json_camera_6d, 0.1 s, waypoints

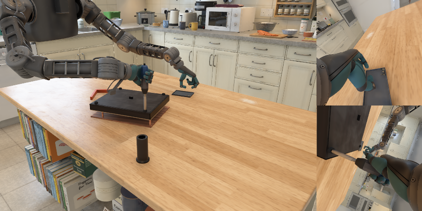R -3 -97 1072, 95 30 10, 1 -35 94, 0, tips 65 97 78, 21 33 76, 5 29 62, -11 31 65. L 177 -95 1509, 0 97 25, -100 -2 7, 16, tips 17 -25 106, 17 -68 108, 7 -44 74, -10 -40 66. Base. Camera 521, -1 -92 -38
{"right": {"position": [-0.003, -0.097, 1.072], "rotation": [-0.321, 0.886, 0.334, 0.011, -0.349, 0.937], "gripper": 0.000, "thumb": [0.065, 0.097, 0.078], "index": [0.021, 0.033, 0.076], "middle": [0.005, 0.029, 0.062], "ring": [-0.011, 0.031, 0.065]}, "left": {"position": [0.177, -0.095, 1.509], "rotation": [-0.072, 0.248, -0.966, -0.997, -0.020, 0.069], "gripper": 0.016, "thumb": [0.017, -0.025, 0.106], "index": [0.017, -0.068, 0.108], "middle": [0.007, -0.044, 0.074], "ring": [-0.010, -0.040, 0.066]}, "base": [0.000, 0.000, 0.000]}

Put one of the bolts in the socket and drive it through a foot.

{"right": {"position": [-0.003, -0.093, 1.073], "rotation": [-0.316, 0.888, 0.334, 0.012, -0.349, 0.937], "gripper": 0.000, "thumb": [0.065, 0.096, 0.080], "index": [0.022, 0.033, 0.071], "middle": [0.005, 0.032, 0.058], "ring": [-0.011, 0.033, 0.060]}, "left": {"position": [0.177, -0.095, 1.510], "rotation": [-0.070, 0.248, -0.966, -0.998, -0.017, 0.068], "gripper": 0.016, "thumb": [0.017, -0.025, 0.107], "index": [0.017, -0.068, 0.108], "middle": [0.007, -0.044, 0.074], "ring": [-0.010, -0.040, 0.066]}, "base": [0.000, 0.000, 0.000]}
